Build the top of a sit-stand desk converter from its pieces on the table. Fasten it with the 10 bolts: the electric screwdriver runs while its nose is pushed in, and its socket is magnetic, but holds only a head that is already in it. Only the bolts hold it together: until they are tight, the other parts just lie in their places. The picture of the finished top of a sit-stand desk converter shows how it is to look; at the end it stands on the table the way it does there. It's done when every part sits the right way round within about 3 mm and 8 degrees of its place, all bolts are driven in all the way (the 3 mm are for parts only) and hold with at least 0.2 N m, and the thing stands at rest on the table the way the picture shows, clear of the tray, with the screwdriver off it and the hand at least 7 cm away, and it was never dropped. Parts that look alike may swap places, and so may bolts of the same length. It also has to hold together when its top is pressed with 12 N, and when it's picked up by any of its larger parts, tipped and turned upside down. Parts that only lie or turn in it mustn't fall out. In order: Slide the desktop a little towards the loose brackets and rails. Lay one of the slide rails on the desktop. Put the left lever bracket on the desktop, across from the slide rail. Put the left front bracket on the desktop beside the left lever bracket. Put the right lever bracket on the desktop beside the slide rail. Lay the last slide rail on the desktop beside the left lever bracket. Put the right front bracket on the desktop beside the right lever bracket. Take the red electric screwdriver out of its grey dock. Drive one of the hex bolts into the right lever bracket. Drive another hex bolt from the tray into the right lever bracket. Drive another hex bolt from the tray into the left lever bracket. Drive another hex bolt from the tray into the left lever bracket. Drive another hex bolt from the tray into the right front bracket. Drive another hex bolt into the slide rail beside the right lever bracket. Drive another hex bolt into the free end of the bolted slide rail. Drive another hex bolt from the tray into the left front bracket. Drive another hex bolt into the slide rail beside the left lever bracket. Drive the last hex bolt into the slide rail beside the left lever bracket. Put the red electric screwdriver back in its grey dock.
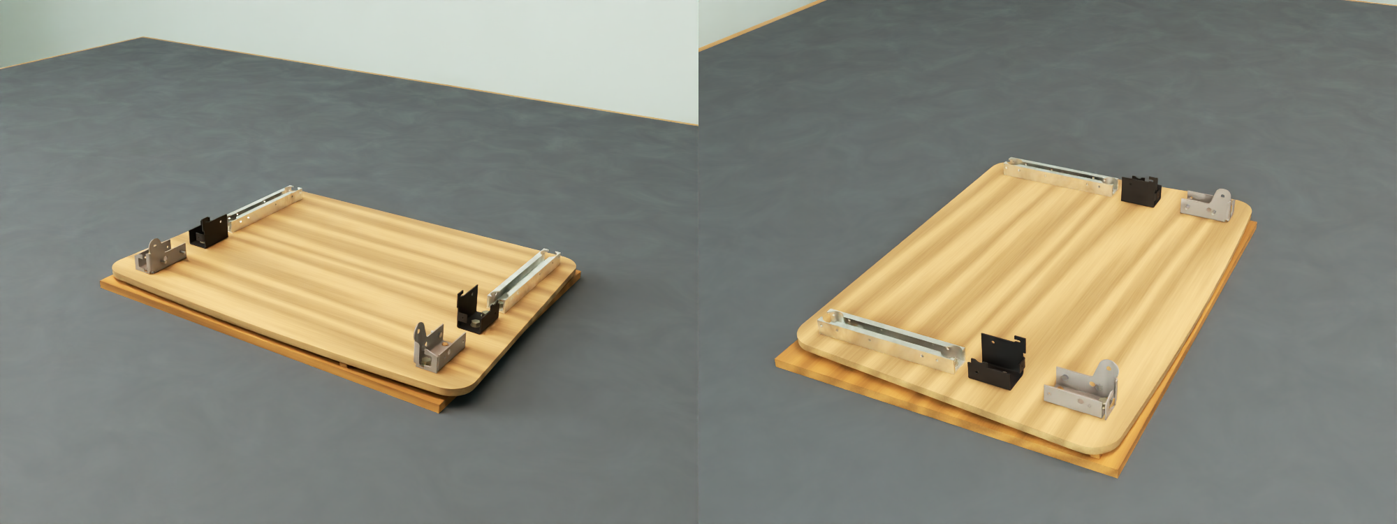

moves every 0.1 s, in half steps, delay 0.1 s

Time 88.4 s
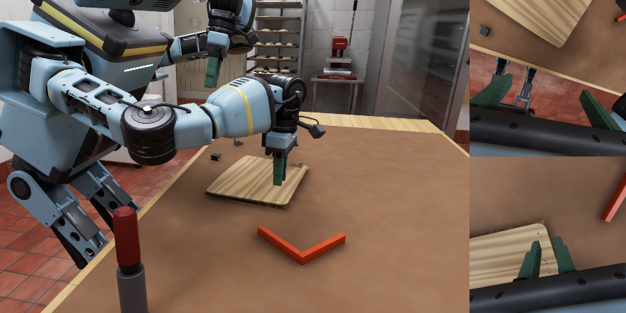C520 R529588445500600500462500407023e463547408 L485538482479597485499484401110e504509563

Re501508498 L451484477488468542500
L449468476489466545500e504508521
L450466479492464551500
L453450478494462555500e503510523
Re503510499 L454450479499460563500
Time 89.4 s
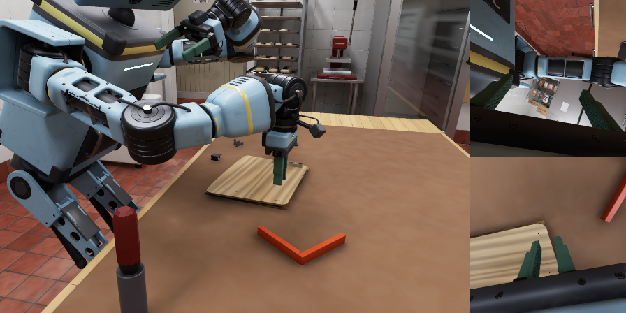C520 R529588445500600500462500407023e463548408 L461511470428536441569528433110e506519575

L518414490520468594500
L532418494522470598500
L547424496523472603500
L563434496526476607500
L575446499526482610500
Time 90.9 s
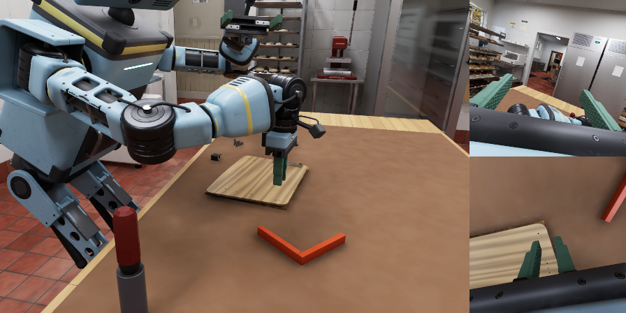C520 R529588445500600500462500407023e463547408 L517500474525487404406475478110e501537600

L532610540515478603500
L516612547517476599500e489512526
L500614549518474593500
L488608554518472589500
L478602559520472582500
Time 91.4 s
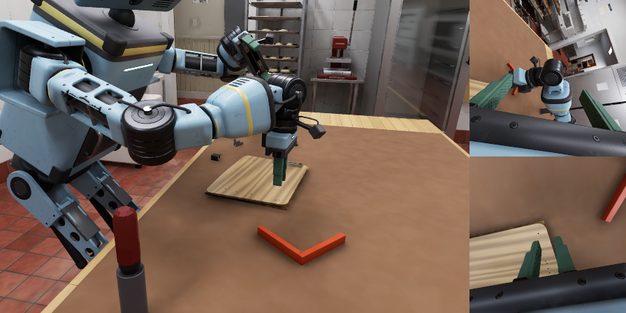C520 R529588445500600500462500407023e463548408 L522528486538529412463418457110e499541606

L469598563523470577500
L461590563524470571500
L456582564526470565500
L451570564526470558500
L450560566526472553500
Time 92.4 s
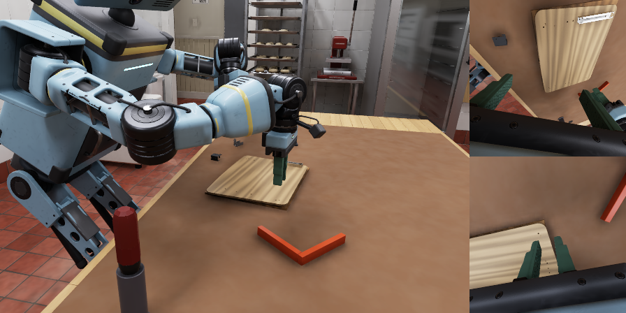C520 R529588445500600500462500407023e463547408 L498568522503591458577471443110e492544618

L467518543521484522500
L471514536517488518500
L476510532515490514500
L480506525512492512500e499504502
L487504518509494508500
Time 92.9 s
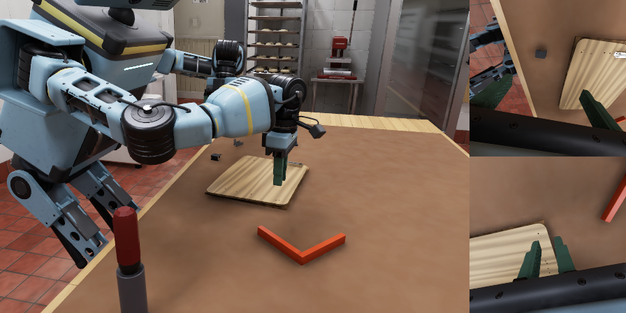C520 R529588445500600500462500407023e463547408 L490572532491596474587495451110e490545620

L493504512506496506500
hold
L499500502502500501500
L500500500
hold
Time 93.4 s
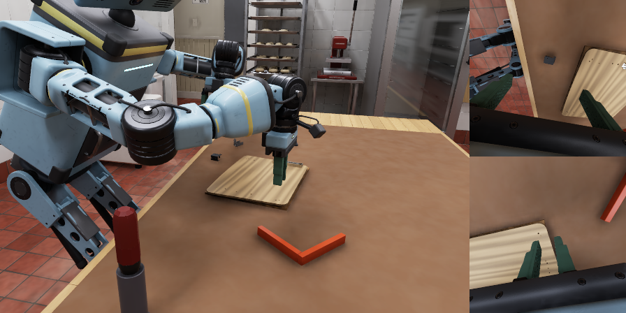C520 R529588445500600500462500407023e463548408 L488573535488597477588500453110e490545620

hold
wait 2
L501506498500500500460
L501518498500500500460
L499536497500500500460
L498554496500500500460
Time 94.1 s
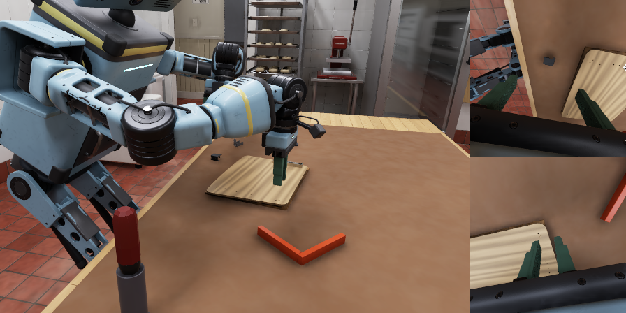C520 R529588445500600500462500407023e463548408 L489576534488597477588500453088e490546620

L498566496500502500464
L495572497
L496564495
L498546496
L499528497
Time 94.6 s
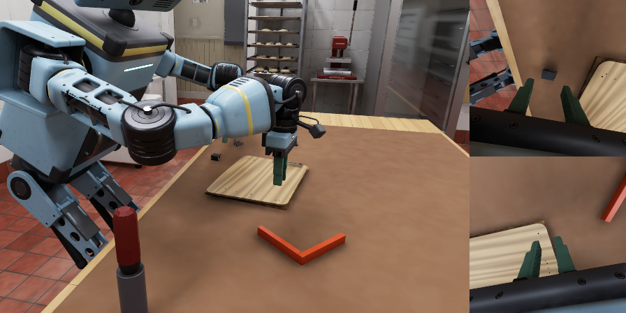C520 R529588445500600500462500407023e463548408 L488593533487597477588500452045e486554620

L499514497
L499506497
hold
hold
hold
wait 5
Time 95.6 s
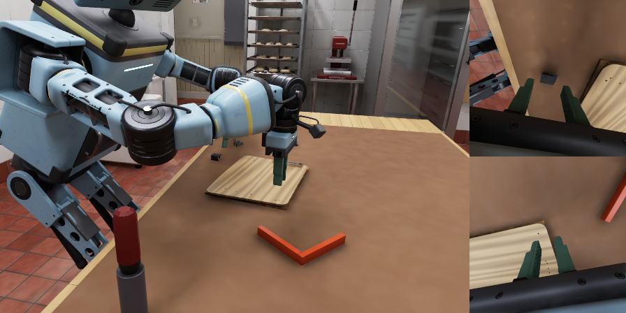C520 R529588445500600500462500407023e463548408 L487596532488597477588500452045e486556620

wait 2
L500504500
L499508497
L497516493
L496522491501498498500
L496528491
L496530491
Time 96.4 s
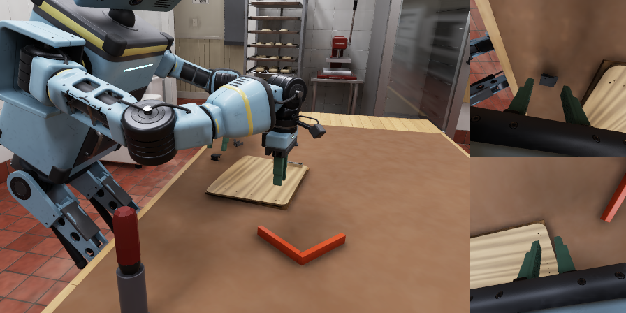C520 R529588445500600500462500407023e463548408 L487599531488597478588500453045e485558619

L495526492
L495522492
L496516495
L499508497
L501502498
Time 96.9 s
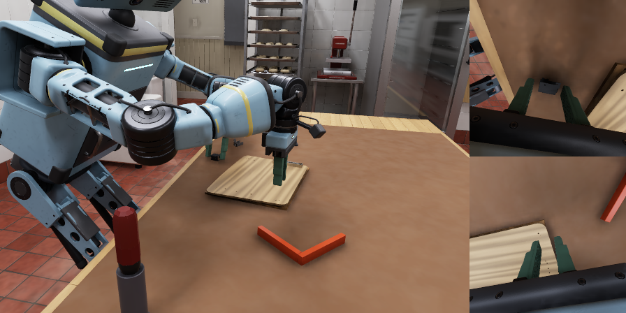C520 R529588445500600500462500407023e463548408 L486606529488597478588500453045e485562618

hold
L500500500500500500497
hold
L500500500500500500497
hold
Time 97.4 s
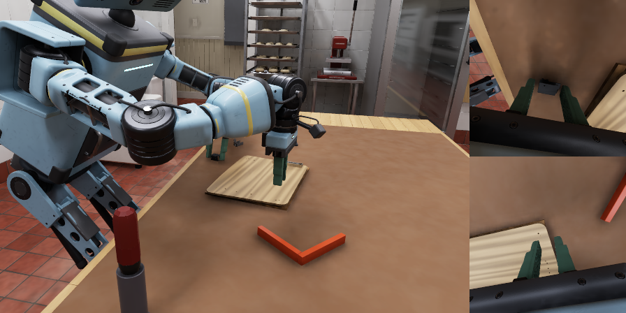C520 R529588445500600500462500407023e463548408 L486606529488597478588500453039e485562617

L500500500500500500497
hold
L500500500500500500497
hold
L500500500500500500497
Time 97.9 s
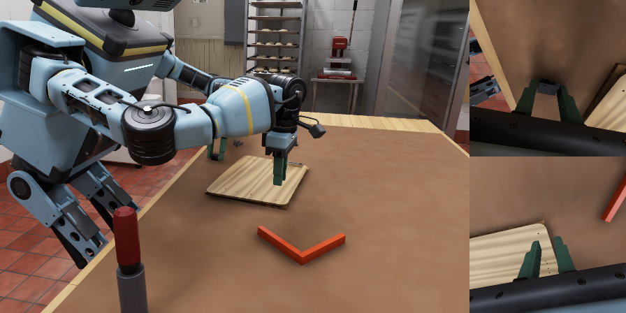C520 R529588445500600500462500407023e463548408 L486606529489597478588500453033e485562617

hold
L500500500500500500497
hold
L500500500500500500497
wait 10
R499500502500500500507
R498492508503498499500 L500496500
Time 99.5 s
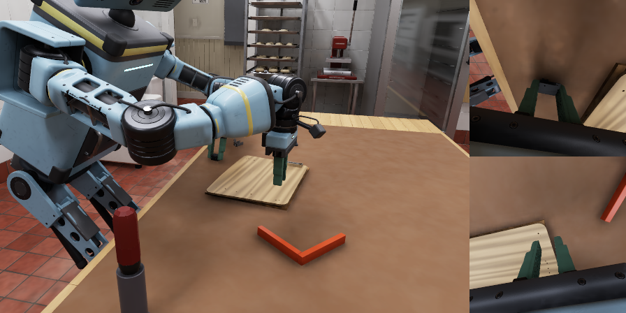C520 R529588445500600500462500407023e463548408 L486606529488597478588500453028e485562617

R494482517504494500500 L499492502
R486468534507488500500 L499480502
R481454550510482499500e504476498 L500466500
R476442563513476498500e507462497 L501456498498502499500
R472434572515474498500e509458501 L502452497497506498500
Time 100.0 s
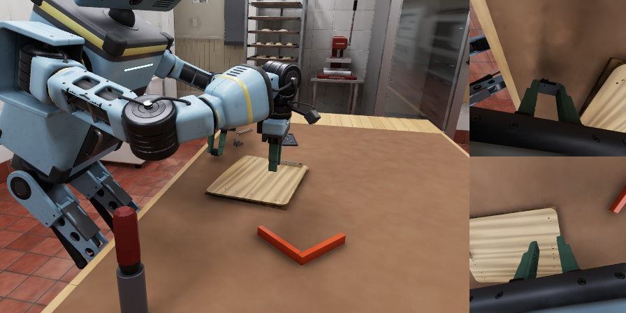C520 R526580454500600507473507404030e464545408 L486600529489597477588499453028e486560617

R469430577517474499500e511460505 L506458494496514495500
R467428576517472499500 L508464491493520493500
R466432575517472499500 L511474486490524489500
R467436573515474498500e512464515 L512484484487528487500
R472452565515478498500 L510488483487532487500
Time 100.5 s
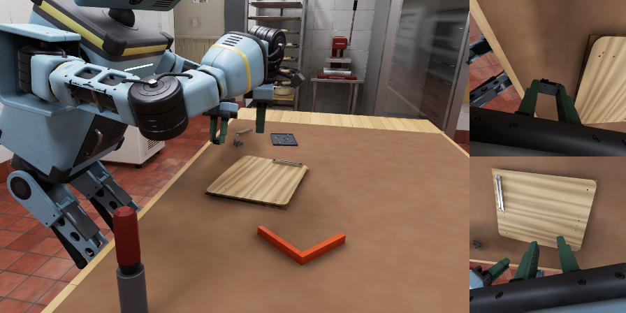C520 R517559476499597523501523403030e468534411 L488590526492595471577488437028e488556617

R478468555513482498500e509482515 L512488484485532486500
R485494540507488500500 L513488482486532484500
R489510526504492500500 L513488482488532485500
R493518515 L513488482488530485500
R499516506 L513488482486530484500
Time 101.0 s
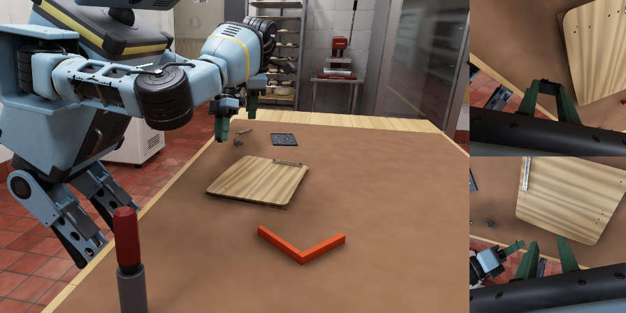C520 R513557486496596529511530405030e469532414 L491587522494593463554472421028e488555617

R501510503 L512488484487530483500
L512488484487530483500
L513488482488530481500e503492502
R501500498 L512488484489528479500
L512488484489528479500
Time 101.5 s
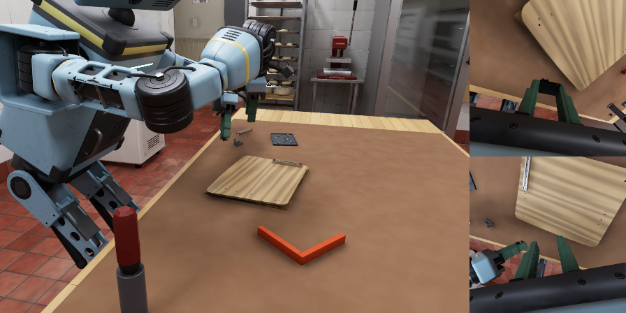C520 R513559487496595530511530405030e469534414 L495584517498588453520454414028e489554617

L510488483488530481500
L510488483488530481500
L511488481489528479500
L513488482487528478500
L512486484489528477500
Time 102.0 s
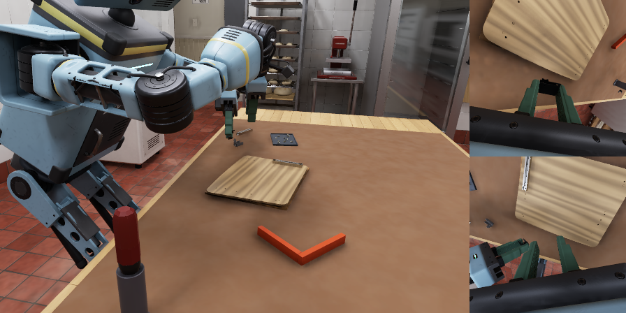C520 R513559486496595530511530405030e469534414 L498581512500583445490445417028e489554617

L511488486490526478500
L512488484491526476500
L513488482490524475500
L513486482490524475500
L512488484491526473500
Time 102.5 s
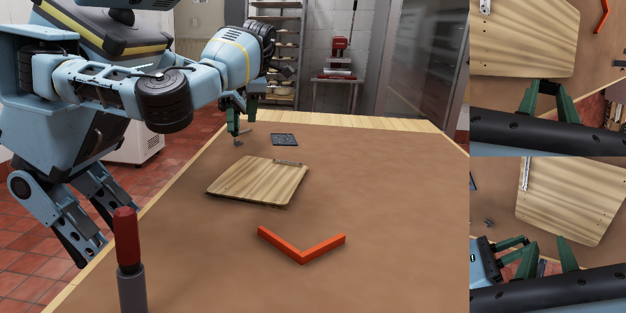C520 R513559486496595530511530405030e469534414 L501577508503577437457444429028e489555617

L511488486491526473500
L511488486491524476500
L512488484491524473500
L512488484491524473500
L512490484492522471500
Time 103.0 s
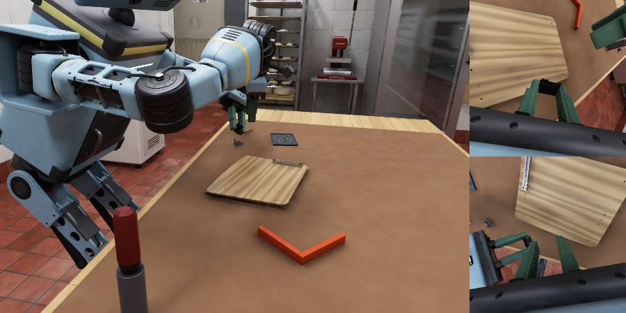C520 R513559486496595530511530405030e469534414 L505573503506569428427454450028e489555616

L512488484492520471500e503494499
L514486485492520471500
L516486486493520470500
L512488484493520470500
L512488484493520470500
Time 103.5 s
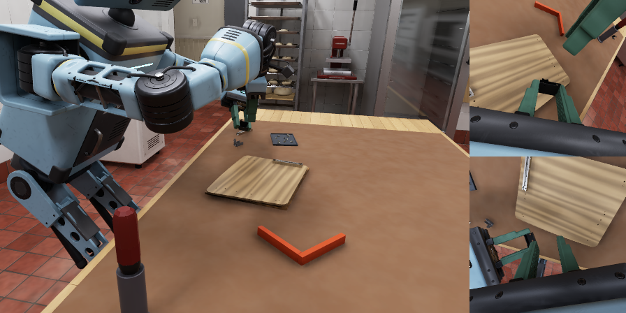C520 R513559487496595530511530405030e469534414 L509570499510562422408475469028e490555615

L512488484493520470500
L510490480493518473500
L509494477494516475500
L508500475495512481500
L506504475497508486500
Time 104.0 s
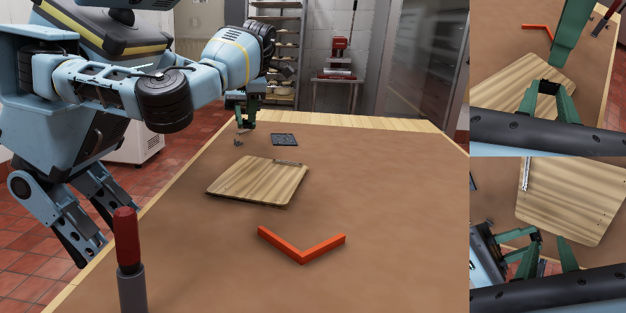C520 R513559486496595530511530405030e469534414 L511568494511555417401496484028e490555613

L505508477
L502510482499502497500
L500506488
hold
hold
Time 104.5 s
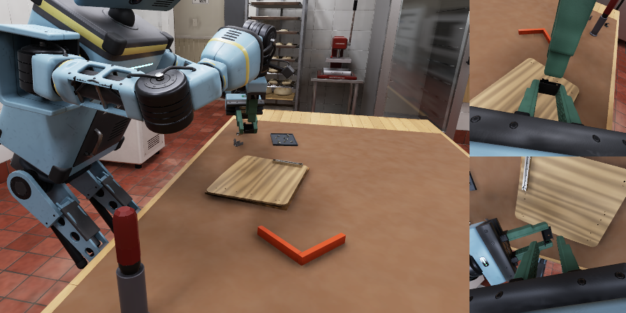C520 R513559486496595530511530405030e469534414 L512570489511554416401501488028e492557609

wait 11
R499504502
R496508502497500501500
R495514504496500500500
R496518507496500500500
R498524508496500500500
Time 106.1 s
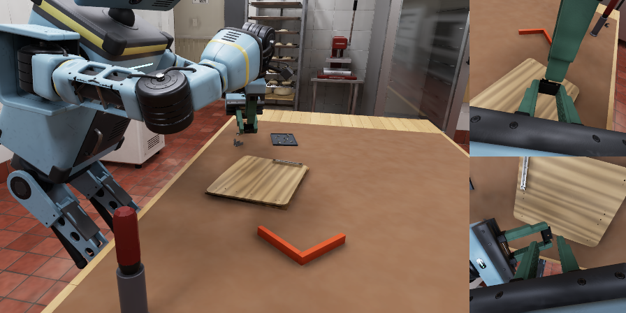C520 R512561487496596528511528405030e469534415 L512570489511554416401501487028e492557609

R498526508
R498522508
R500518504
R499514502
R499510502
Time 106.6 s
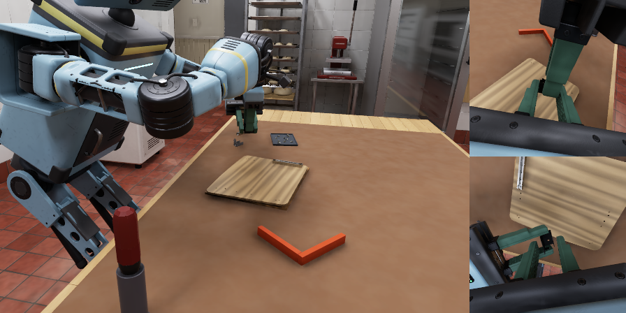C520 R512567489497596526511526404030e469537416 L512570489511554416401501487028e492557609

hold
hold
R500500500499500502497
hold
R500500500500500500497
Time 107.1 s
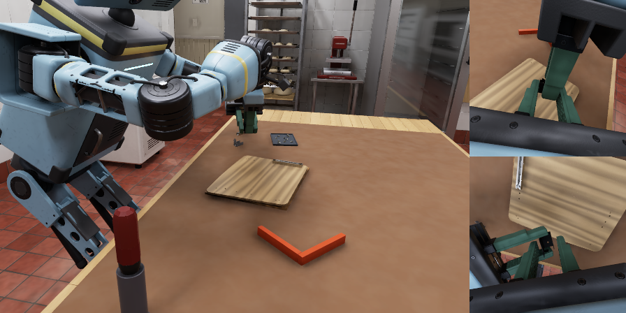C520 R511568489496597526511526404027e469538416 L512570489511554416401501487028e492557609

hold
R500500500500500500497
hold
R500500500500500500497
hold
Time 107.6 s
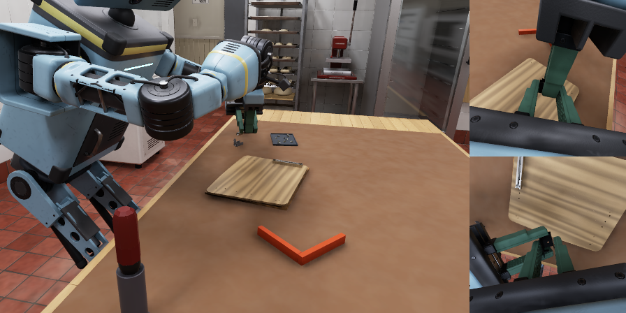C520 R511568489496597526511526404018e469538416 L512570489511554416401501487028e492557609

R500500500500500500497
hold
R500500500500500500497
hold
R500500500500500500497
hold
R500500500500500500497
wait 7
L500500500500500500513
hold
hold
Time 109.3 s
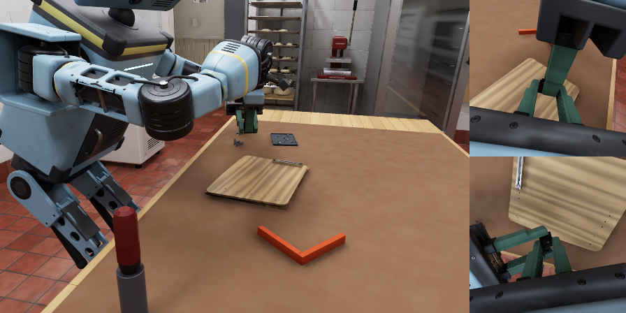C520 R511568489496597526511526404017e469538416 L512570489511554416401501488037e492557609

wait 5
L501500503
L501498505
L499494509
L497488520
L497480531
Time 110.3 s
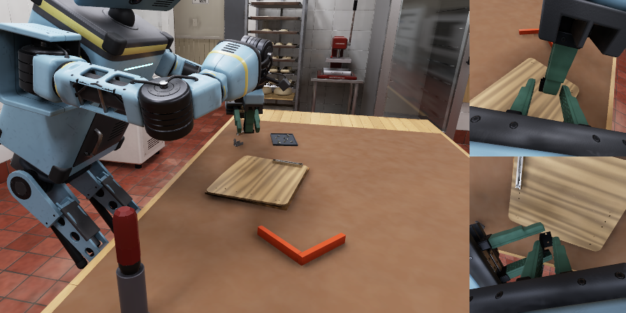C520 R511568489496597526511526404017e469538416 L512569490511554416401501488041e492557610

R500496500 L494476544501498503500
R501492498 L494478552504496505500
R501492491498502499500 L493484557508492510500
R497494482496506500500 L496492556512488515500
R493504473493512500500 L497504555517484518500e488468530
